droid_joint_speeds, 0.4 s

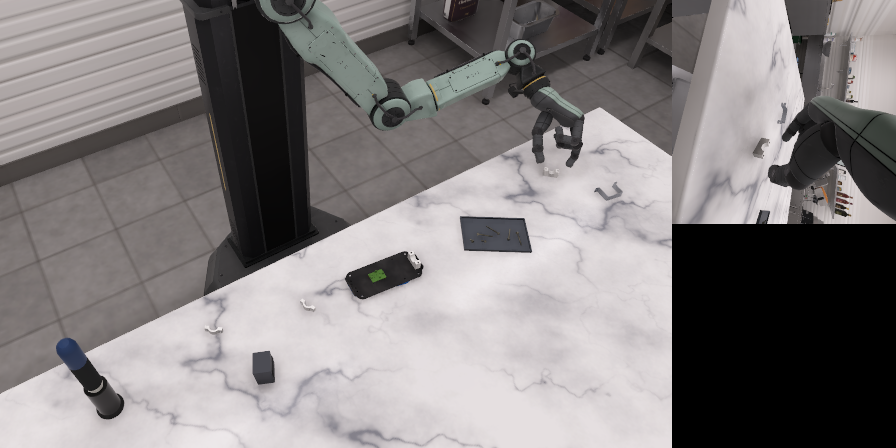R joints -74 30 79 -58 -86 2, 441 523 51, 58 -54 -61, 69 72 2, 30, tips 19 22 148, 20 90 150, 8 53 90, -13 48 80. Torso joints 514. Camera 1016 -461 996, -55 34 -76, 53 85 0

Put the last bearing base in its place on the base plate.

[0.00, 0.00, -0.02, 0.00, 0.01, 0.01, 0.74, 0.000, 0.000, 0.000, 0.000, 0.000, 0.000, 0.000, 0.000, 0.000, 0.000, 0.000, 0.000, 0.000]
